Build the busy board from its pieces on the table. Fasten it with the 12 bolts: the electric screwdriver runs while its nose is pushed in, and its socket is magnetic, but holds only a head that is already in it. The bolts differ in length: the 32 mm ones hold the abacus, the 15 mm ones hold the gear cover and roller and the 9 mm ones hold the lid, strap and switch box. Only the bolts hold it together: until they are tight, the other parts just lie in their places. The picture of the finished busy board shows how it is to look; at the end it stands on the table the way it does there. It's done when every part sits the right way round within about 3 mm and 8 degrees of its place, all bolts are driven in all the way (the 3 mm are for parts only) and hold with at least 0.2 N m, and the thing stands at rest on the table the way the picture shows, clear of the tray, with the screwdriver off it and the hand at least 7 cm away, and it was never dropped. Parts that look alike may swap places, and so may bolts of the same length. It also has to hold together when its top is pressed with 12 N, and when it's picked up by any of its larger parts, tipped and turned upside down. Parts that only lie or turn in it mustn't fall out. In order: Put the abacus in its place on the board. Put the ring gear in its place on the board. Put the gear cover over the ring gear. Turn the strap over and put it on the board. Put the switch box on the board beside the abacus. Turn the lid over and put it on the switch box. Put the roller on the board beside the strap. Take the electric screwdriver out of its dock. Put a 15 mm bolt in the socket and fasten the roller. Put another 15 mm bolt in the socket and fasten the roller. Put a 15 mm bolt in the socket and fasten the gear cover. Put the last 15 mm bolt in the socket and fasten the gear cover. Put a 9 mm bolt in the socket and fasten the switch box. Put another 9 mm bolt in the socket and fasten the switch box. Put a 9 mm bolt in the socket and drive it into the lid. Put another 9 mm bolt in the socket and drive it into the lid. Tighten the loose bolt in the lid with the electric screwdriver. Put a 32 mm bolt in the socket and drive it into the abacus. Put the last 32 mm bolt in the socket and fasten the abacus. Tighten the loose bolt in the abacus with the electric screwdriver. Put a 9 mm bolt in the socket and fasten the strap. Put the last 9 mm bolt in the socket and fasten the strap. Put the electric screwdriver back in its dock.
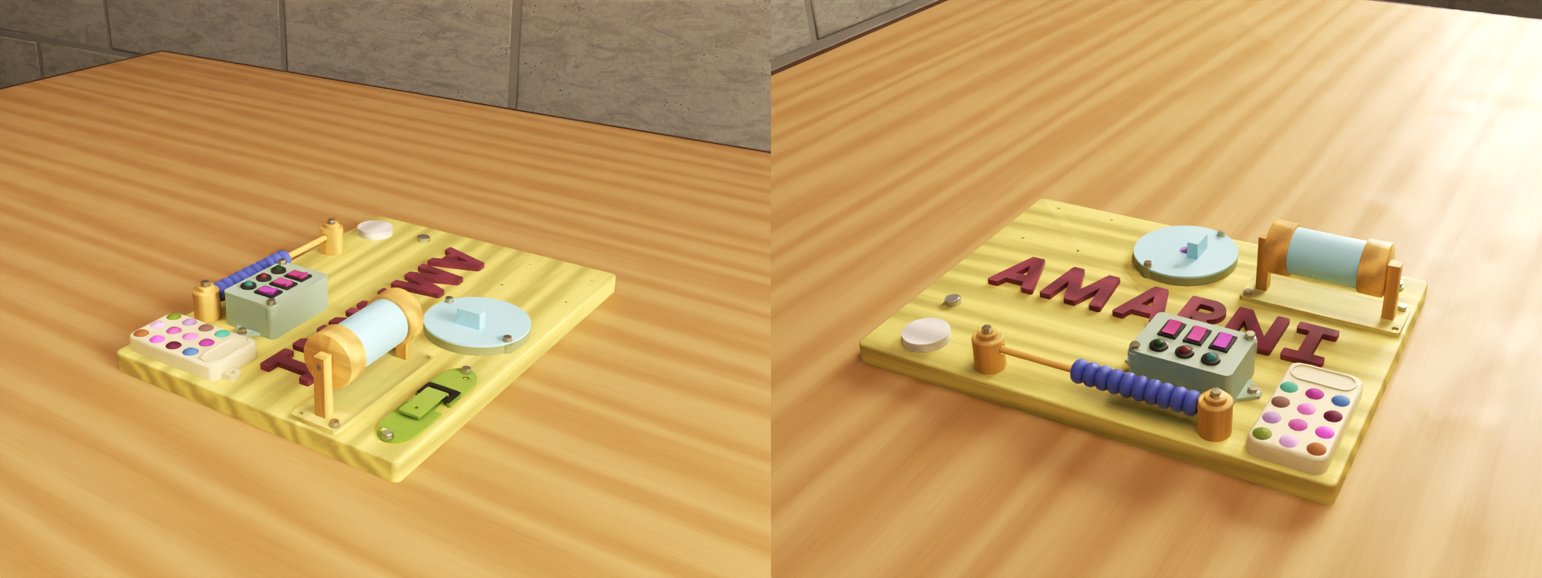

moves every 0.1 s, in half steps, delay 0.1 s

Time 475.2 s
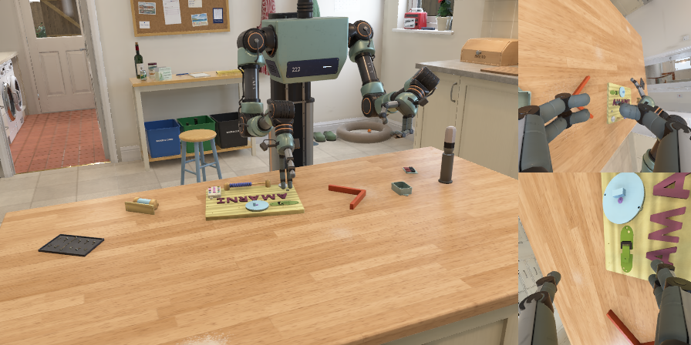C520 R519632591506583445491556583126t500428647i512572647m488571647e489614692 L601602610438558447433425495037t500528630i512474631m488474631e615602709

R522494510526498503500t500526504i500480504m500480504
R526500511530498504500t500529502i500478503m500478503
R526502511530498504500t500520499i500484501m500484501
R524502513530498504500t500514497i500487499m500488499
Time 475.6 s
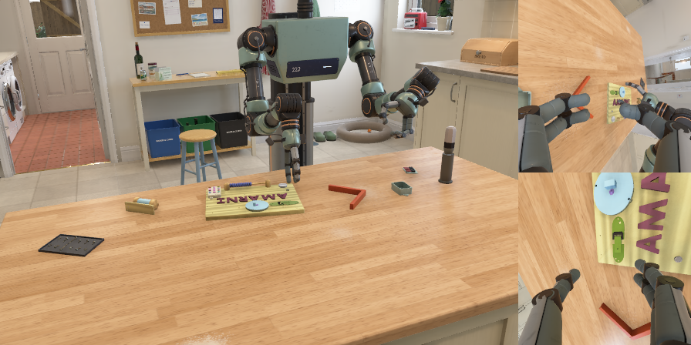C520 R524631593504592462489539592074t500458652i512549652m488549652e496611684 L601602610438559447433425495037t500528630i512474631m488474631e615602709

R526504513532498504500t500509496i500491498m500491498
R526504511532498504500t500509494i500489496m500490496
R526504511530498504500t500512493i500487495m500487495
R524502511530498504500t500519490i500480492m500480492
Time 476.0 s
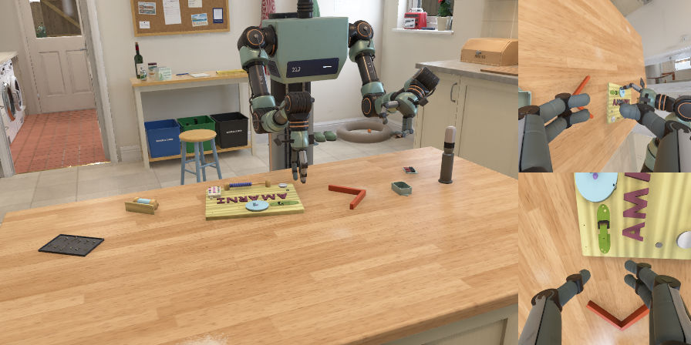C520 R530632595502599484487516598046t500472647i512535649m488535649e504606675 L601602610438559447433425495037t500528630i512474631m488474631e615602709

R520502510526500503500t500517491i500483493m500483493
R512500507515500500500t500511494
R505498505506500500500t500503496i500496496m500495496
R499498502t500499498i500499497m500499497
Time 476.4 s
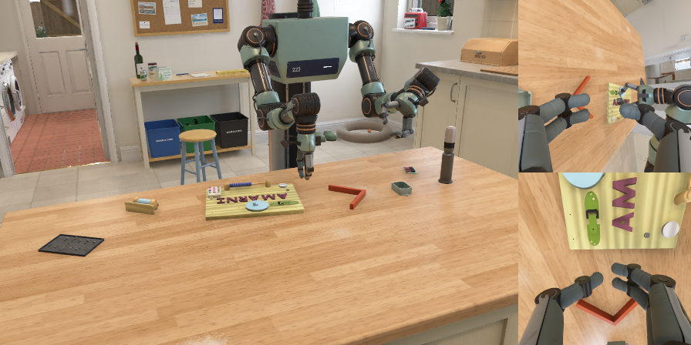C520 R534633597500600500486500599010t500490637i512517642m488517642e508600668 L601602610438558447434425495037t500528630i512474631m488474631e615602709

Rt500476502i500507489m500507489
Rt500485495
Rt500490494i500507493
hold
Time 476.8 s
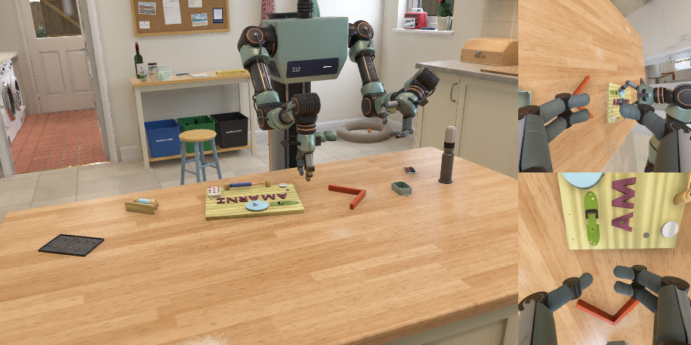C520 R534633597500600500486500599029t500475635i512521631m488521631e508600668 L601602610438558447434425495037t500528630i512474631m488474631e615602709

hold
B500495500
Rt500500499 B500482500
B500466500
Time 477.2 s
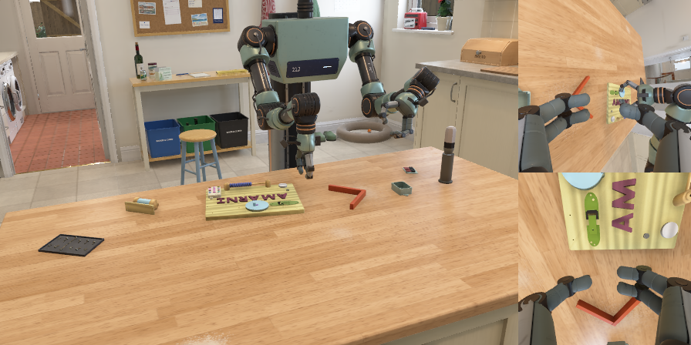C520 R533633597500600500486500599031t500475630i512523631m488523630e508600668 L600602610438558447434425495037t500528630i512474631m488474631e614602709

B500455500
B499453499
B499459499
B500473500
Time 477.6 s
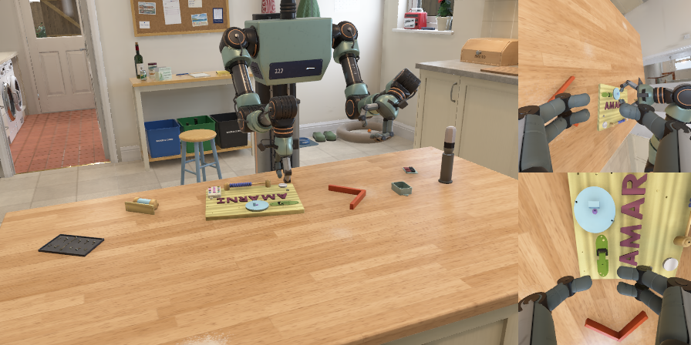C520 R513633590501600500486500599031t500475629i512523631m488523630e491600662 L580602603438559448433426495037t500528630i512474631m488474631e598602703

hold
hold
hold
hold
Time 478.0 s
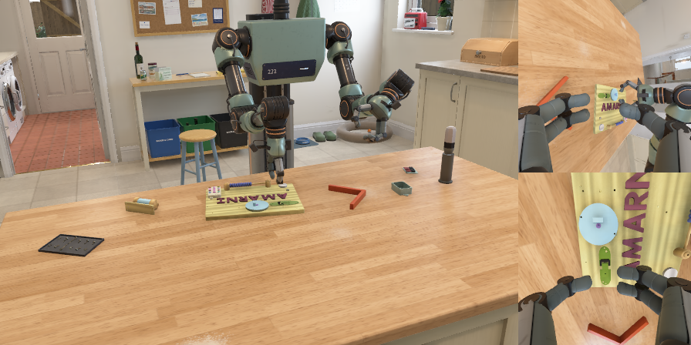C520 R510633589500600500486500599031t500475629i512523631m488523630e485600660 L578602602438558447434425495037t500528630i512474631m488474631e592602701

hold
hold
hold
hold
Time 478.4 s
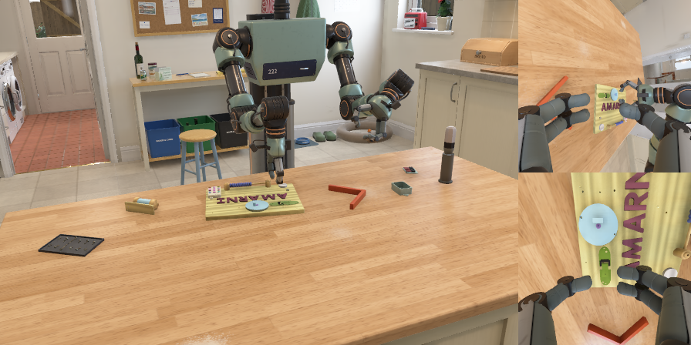C520 R509633589500600500486500599031t500475629i512523631m488523630e485600660 L577602602438559448433426495037t500528630i512474631m488474631e592602701

hold
hold
hold
hold
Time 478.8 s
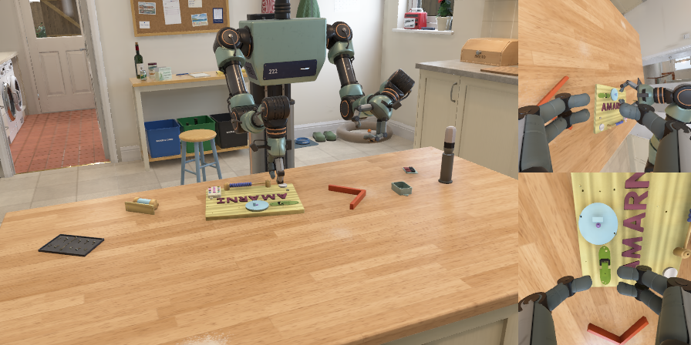C520 R510633589500600500486500599031t500475629i512523631m488523630e485600660 L577602602438558448434425495037t500528630i512474631m488474631e592602701

hold
hold
R499506502
R499518502
R499530502
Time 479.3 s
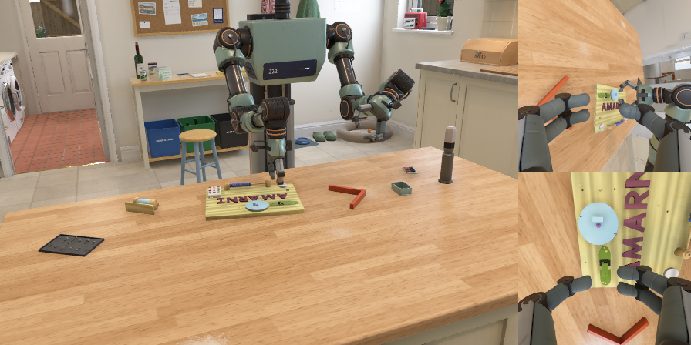C520 R510634589500600500486500599031t500475629i512523631m488523630e485600660 L577602602438558448434425495037t500528630i512474631m488474631e592602701

R500536500
R499534502
R499524502
R499512502
